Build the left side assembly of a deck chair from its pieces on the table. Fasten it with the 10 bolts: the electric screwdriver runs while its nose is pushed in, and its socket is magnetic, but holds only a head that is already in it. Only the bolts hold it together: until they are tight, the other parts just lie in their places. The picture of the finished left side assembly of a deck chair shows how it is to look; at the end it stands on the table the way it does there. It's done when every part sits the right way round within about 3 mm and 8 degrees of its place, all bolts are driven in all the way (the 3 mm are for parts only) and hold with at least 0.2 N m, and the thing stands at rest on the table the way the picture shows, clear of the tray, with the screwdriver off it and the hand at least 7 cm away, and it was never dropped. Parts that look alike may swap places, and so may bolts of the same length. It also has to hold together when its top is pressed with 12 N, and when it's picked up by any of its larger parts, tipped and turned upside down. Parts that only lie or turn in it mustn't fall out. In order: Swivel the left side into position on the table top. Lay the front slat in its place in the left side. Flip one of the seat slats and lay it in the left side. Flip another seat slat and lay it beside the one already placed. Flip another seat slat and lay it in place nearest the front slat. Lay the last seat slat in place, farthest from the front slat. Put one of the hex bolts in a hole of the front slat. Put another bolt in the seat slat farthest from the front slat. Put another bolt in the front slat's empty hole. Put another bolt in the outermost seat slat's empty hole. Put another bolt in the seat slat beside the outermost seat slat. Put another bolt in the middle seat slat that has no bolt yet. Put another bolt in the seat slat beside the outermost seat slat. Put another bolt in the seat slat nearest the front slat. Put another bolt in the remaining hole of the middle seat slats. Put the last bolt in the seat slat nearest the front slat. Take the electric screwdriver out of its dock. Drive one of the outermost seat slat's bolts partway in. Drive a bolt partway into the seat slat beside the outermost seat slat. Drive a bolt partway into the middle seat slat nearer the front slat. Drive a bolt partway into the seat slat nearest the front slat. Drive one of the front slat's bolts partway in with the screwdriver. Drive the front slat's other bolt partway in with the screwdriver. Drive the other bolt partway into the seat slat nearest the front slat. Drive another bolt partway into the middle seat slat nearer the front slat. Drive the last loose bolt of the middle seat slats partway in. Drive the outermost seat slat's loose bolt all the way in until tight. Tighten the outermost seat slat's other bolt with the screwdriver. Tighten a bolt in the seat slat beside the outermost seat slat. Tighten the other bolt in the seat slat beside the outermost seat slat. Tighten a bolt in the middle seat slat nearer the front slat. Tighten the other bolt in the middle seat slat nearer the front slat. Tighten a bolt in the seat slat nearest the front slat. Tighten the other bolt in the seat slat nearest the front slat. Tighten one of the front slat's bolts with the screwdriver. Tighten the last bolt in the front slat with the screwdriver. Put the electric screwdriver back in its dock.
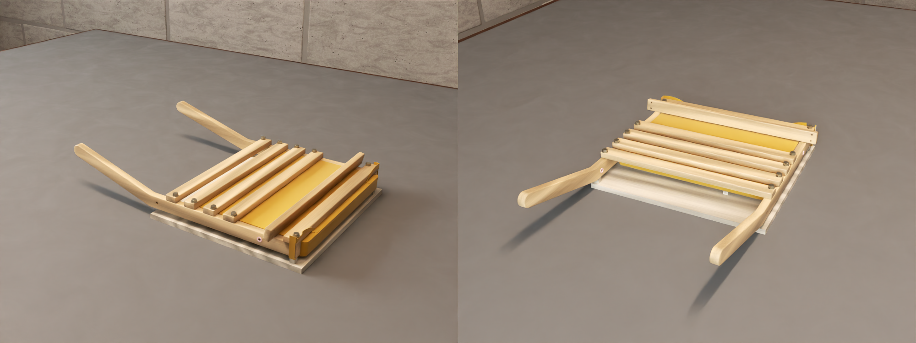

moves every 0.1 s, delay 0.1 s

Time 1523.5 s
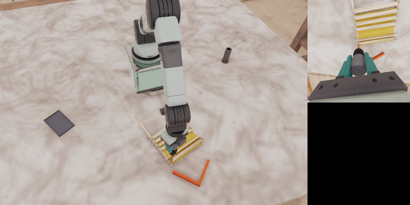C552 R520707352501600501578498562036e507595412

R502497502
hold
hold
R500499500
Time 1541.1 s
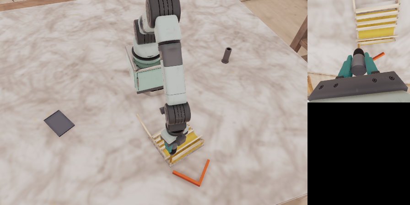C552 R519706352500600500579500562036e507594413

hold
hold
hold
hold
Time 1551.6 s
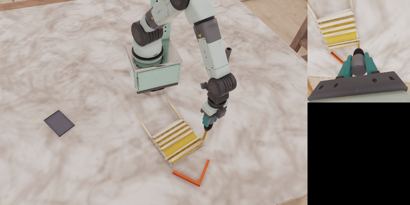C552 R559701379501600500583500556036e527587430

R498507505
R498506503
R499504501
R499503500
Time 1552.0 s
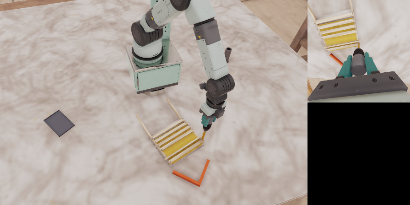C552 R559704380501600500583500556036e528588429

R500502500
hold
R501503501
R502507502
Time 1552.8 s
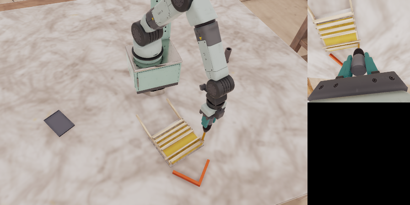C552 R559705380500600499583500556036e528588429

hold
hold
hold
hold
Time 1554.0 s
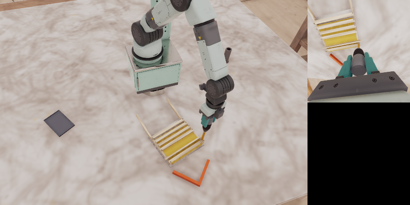C552 R559705381500600500583500556036e528588429

R500502500
R501505501
R501507502
R500502501
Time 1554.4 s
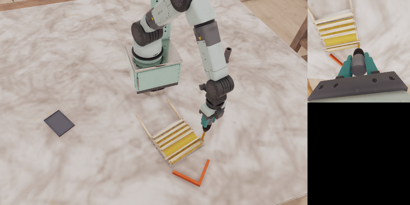C552 R559706381500600499583500556036e529589429

R498498500
R499499501
R500500500
R501500500
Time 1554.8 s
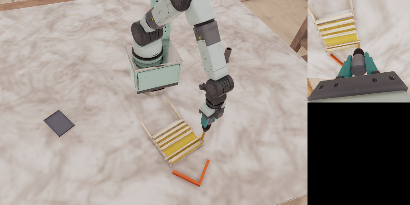C552 R558705381500600499583500556036e528588429

hold
hold
hold
hold
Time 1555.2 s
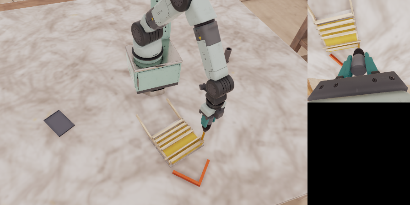C552 R559705381500600500583500556036e528588429

hold
hold
hold
hold
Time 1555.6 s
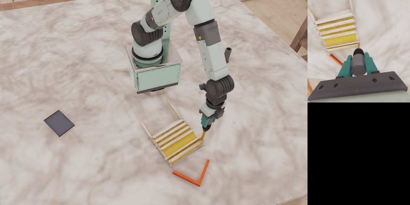C552 R559705381500600500583500556036e528588429

hold
R500500500
R499500500
R500503501
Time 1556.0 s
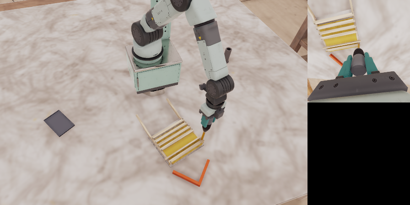C552 R559705381500600500583500556036e528588429

R502507501
R501504501
R500498500
R499497500
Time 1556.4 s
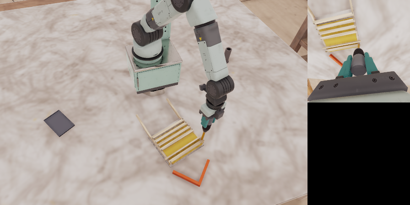C552 R559706381500600499583500556036e528588429

R500497500
hold
hold
hold
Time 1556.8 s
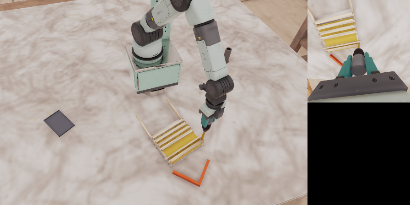C552 R558705381500600500583500556036e528588429

hold
hold
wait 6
R501499501
R502501501
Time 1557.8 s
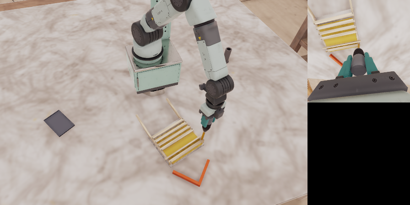C552 R559705381500600500583500556036e528588429

R503505502
R503507502
R500502501
R499497500
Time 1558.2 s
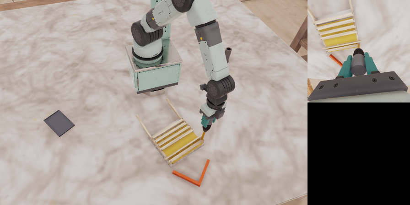C552 R559706381499600499583501556036e530589429

R499498500
R500501500
R502505501
R503507501
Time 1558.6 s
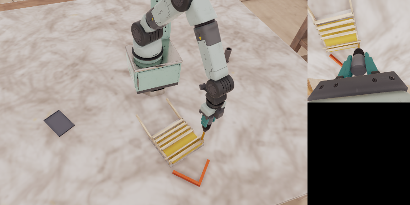C552 R559706381500600500583500556036e529588429

R502500500
R500496499
R500497500
R500500500
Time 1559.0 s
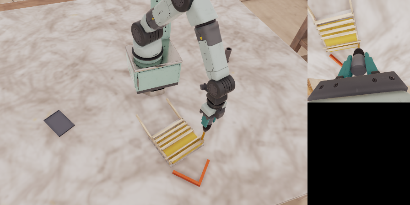C552 R559706381499600500583501556036e529589429

R502504500
R503507501
R501501500
R499496499
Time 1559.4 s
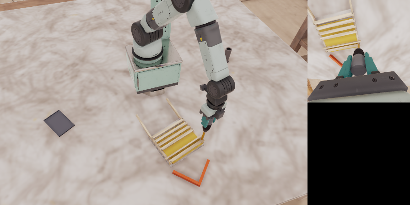C552 R559707381499600500583501556036e530589429

R499497499
R501500500
R502505501
R503507502
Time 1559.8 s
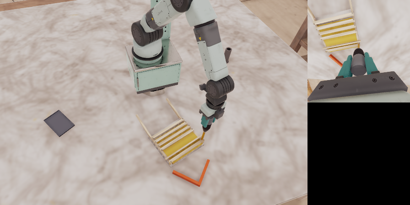C552 R559706381500600500583500556036e529589429

R501501501
R500496500
R499497499
R500500499
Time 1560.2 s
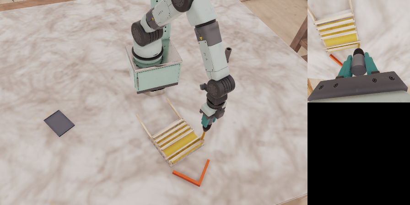C552 R559706381500600500583500556036e529588429

R502505501
R503507501
R501501500
R499496499
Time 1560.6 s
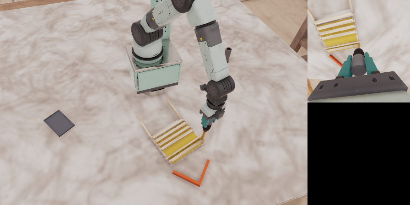C552 R559707381499600500583501556036e530589429

R499497500
R500500500
R503505501
R503506501
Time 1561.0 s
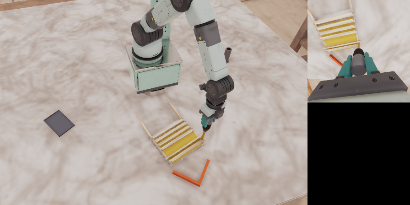C552 R559706381500600500583500556036e528588429

R501500500500500499500
R499496499
R499497500
R500500500
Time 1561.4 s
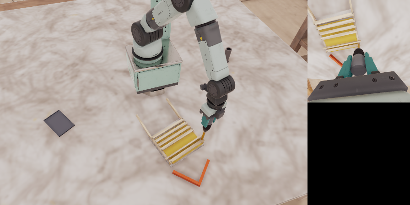C552 R559706381500600500583500556036e528588429

R502504500
R502507501
R500501499
R498496498
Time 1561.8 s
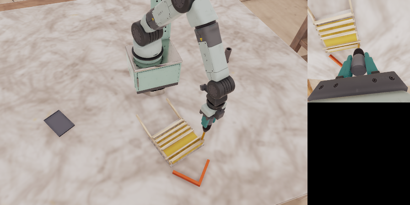C552 R559707381499600500583501556036e529589429

R498497498
hold
hold
hold
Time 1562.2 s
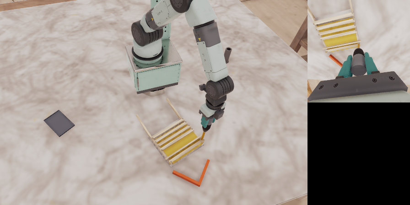C552 R559706381500600501583499556036e528589429

hold
hold
hold
hold
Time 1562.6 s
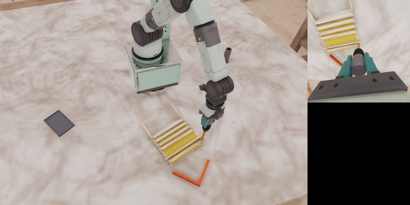C552 R559706381500600501583499556036e528589429

R501498500
R502499501
R502502503
R503507503
